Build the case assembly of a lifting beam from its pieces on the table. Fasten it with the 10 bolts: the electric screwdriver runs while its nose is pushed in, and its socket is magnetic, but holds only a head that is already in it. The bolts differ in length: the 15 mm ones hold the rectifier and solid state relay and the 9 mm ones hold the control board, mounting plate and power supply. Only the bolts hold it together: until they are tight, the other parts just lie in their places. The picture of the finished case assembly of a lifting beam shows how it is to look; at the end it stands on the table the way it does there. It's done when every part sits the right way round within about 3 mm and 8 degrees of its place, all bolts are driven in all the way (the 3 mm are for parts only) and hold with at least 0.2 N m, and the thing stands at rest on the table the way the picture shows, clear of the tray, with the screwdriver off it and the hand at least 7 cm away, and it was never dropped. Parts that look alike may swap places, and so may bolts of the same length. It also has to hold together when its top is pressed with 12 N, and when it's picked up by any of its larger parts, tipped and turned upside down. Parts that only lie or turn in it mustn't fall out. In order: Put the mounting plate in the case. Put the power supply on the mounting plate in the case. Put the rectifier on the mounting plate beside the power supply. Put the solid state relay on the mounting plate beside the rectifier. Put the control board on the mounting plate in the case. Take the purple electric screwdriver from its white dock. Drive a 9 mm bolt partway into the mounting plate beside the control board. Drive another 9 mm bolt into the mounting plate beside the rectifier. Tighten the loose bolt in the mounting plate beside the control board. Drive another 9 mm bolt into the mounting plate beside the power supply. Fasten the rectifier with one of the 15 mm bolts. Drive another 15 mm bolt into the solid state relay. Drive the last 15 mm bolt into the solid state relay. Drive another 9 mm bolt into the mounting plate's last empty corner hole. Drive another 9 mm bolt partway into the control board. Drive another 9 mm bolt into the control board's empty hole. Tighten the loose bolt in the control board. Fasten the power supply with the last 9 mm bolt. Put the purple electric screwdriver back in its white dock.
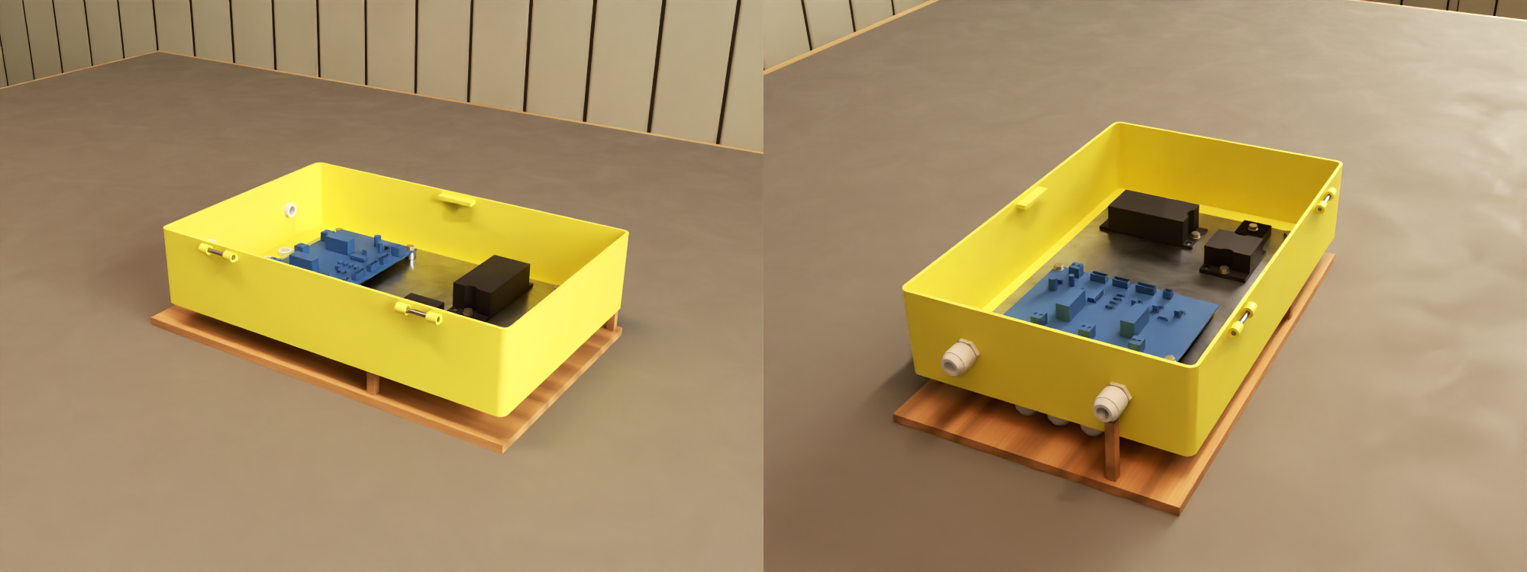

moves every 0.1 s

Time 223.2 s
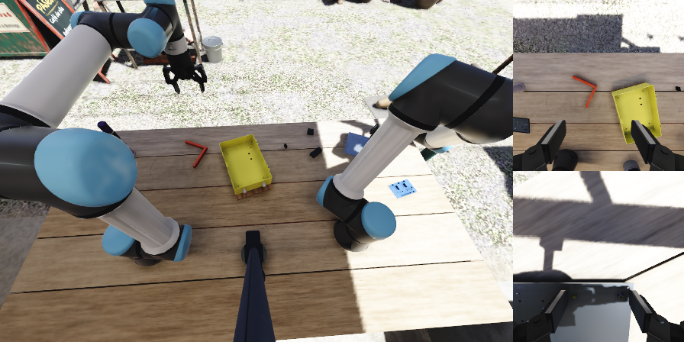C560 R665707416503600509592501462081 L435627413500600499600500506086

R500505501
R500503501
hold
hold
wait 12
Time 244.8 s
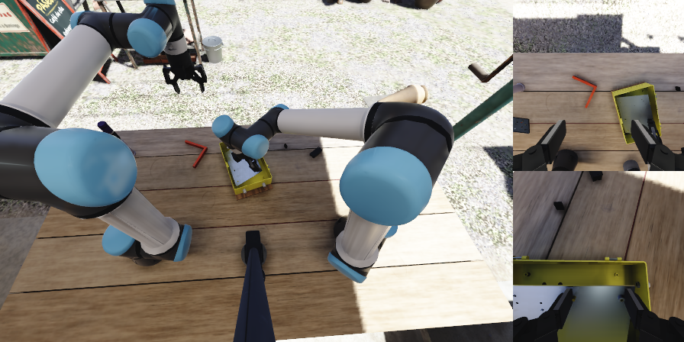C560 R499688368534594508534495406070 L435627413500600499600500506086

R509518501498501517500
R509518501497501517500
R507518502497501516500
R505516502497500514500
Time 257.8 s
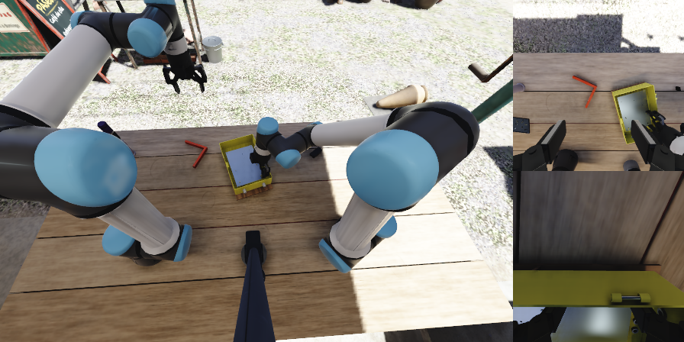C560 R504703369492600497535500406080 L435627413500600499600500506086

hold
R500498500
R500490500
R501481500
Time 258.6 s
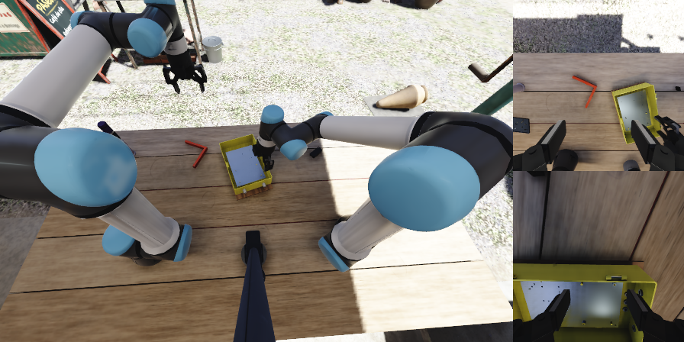C560 R508688371491600497536501407069 L435627413500600499600500506086

R535479514501495499500
R543484516501493498488
R548489517501492498500
R549493518502492497493
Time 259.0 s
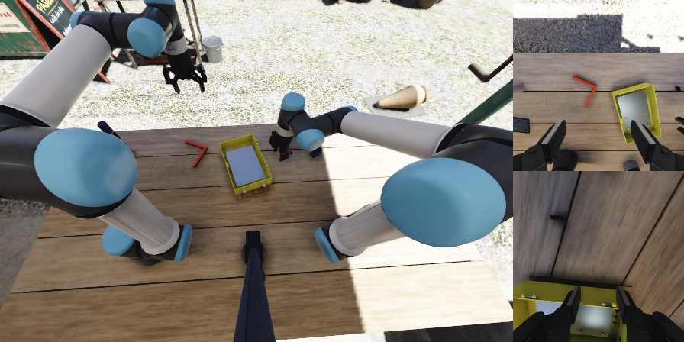C560 R527682378493600499545502411042 L435627413500600499600500506086

R550496519502492497500
R550499519501492497500
R550501518501492497500
R549502519501492496500
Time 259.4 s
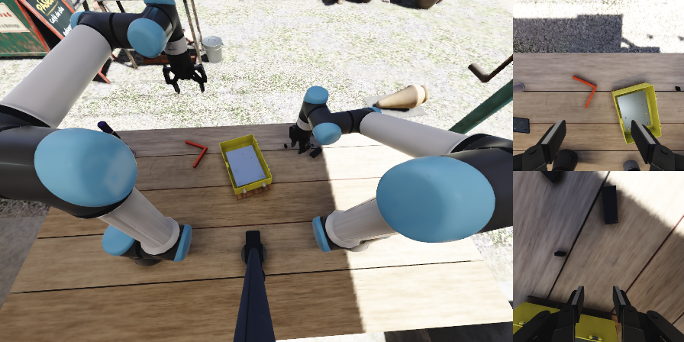C560 R549681386496600500556503417041 L435627413500600499600500506086

R549504519500492496500
R548507518500493497500
R545510518500494498500
R538513516500496498500
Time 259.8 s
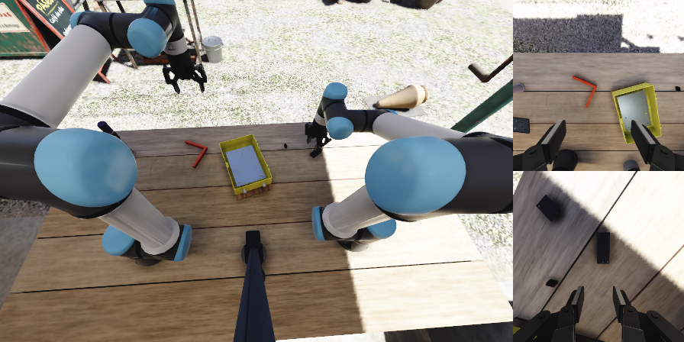C560 R568685394498600500564501423041 L435627413500600499600500506086

R526516511500498498500
R515517506
R506517503
R501516500
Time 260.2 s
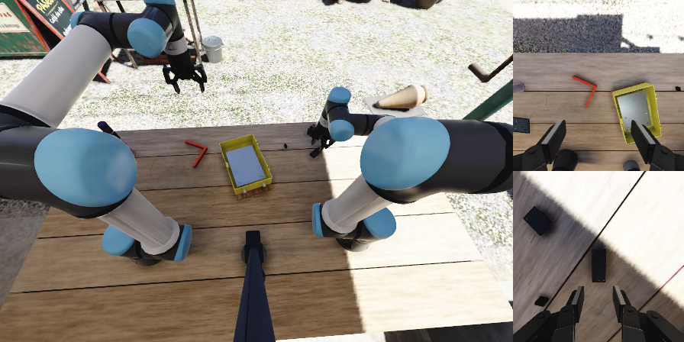C560 R574692396500600499565500424041 L435627413500600499600500506086

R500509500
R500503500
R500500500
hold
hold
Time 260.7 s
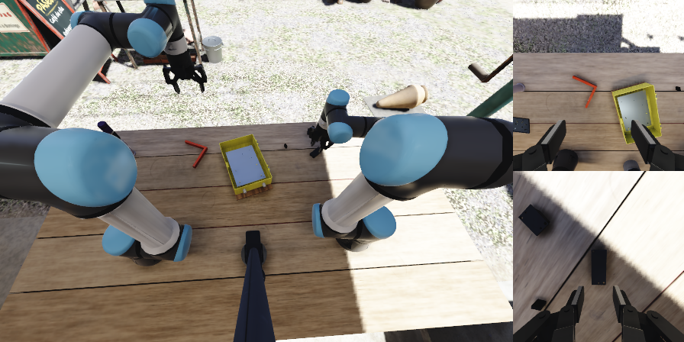C560 R574693396500600500565500424041 L435627413500600499600500506086

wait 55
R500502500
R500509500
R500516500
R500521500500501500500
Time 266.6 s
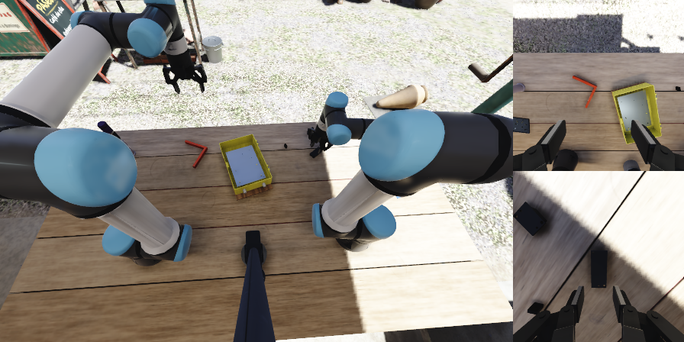C560 R574697396500600500565500424041 L435627413500600499600500506086

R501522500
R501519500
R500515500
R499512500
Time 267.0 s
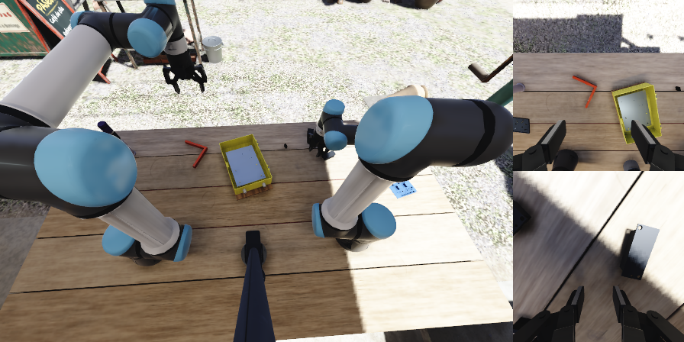C560 R574705396500600499564500423041 L435627413500600499600500506086

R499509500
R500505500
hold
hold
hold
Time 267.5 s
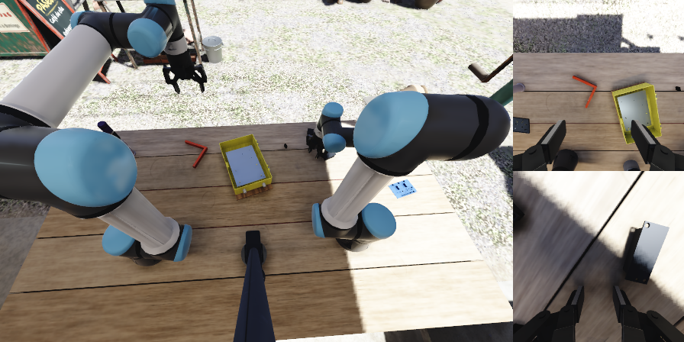C560 R574708396500600500564500423041 L435627413500600499600500506086

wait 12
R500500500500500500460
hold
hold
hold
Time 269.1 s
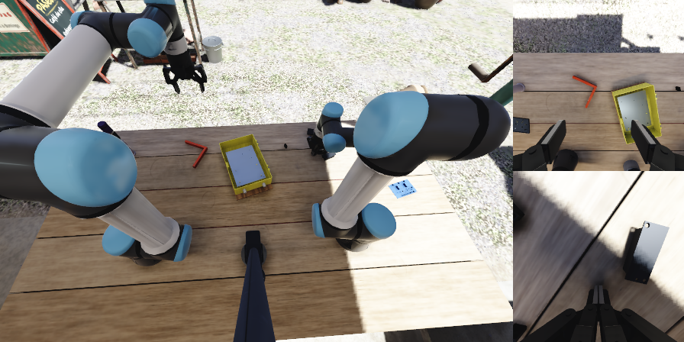C560 R574708396500600500564500423000 L435627413500600499600500506086

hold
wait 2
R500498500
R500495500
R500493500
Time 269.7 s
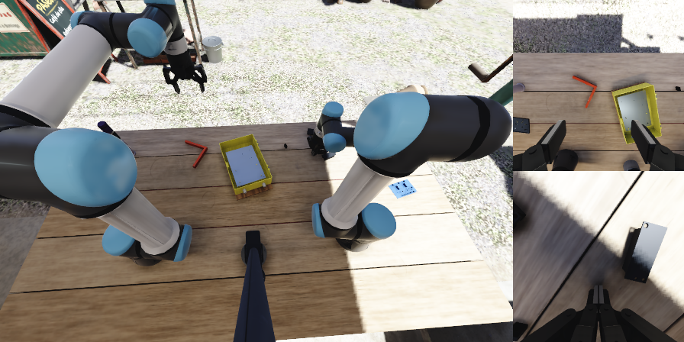C560 R574707396500600500564500423000 L435627413500600499600500506086

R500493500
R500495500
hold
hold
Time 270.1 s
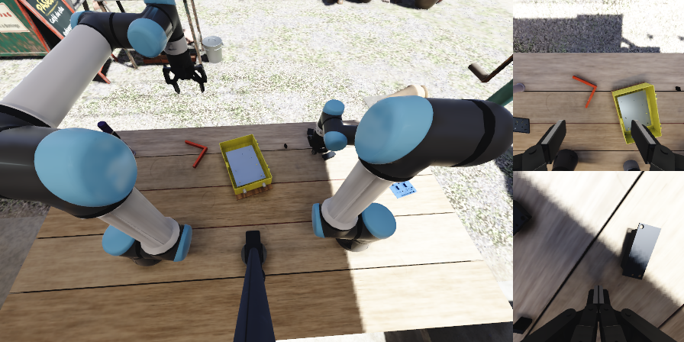C560 R574705396500600500564500423000 L435627413500600499600500506086

hold
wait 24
R500500500500500500540
R500500500500500500540
R500500500500500500540
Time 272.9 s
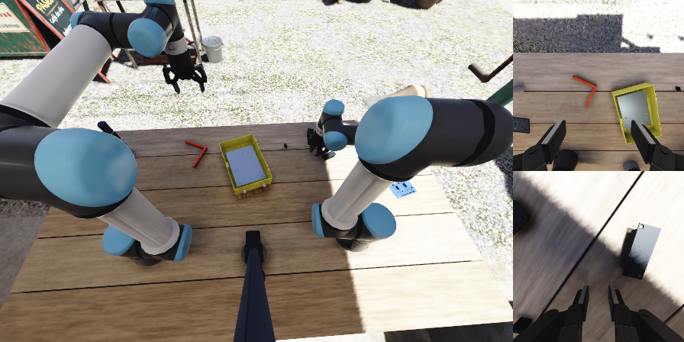C560 R574705396500600500564500423041 L435627413500600499600500506086

R500500500500500500513
hold
hold
R500499500
R500494500
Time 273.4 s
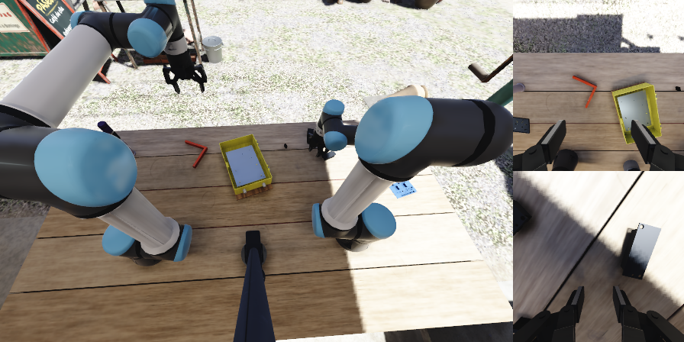C560 R574705396500600500564500423041 L435627413500600499600500506086

R500487500
R500481500
R500478500
R500481500
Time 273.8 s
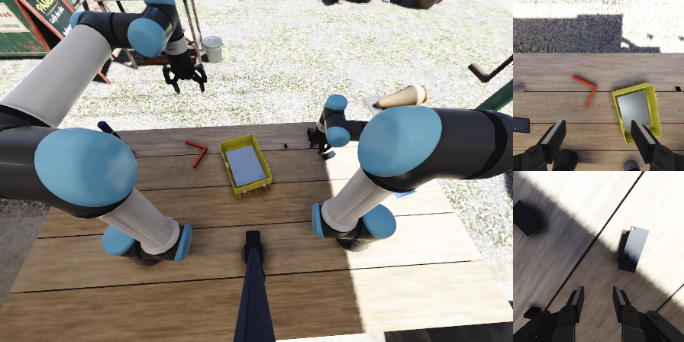C560 R574697396500600500564500423041 L435627413500600499600500506086

R500487500
R500494499
hold
R500500500
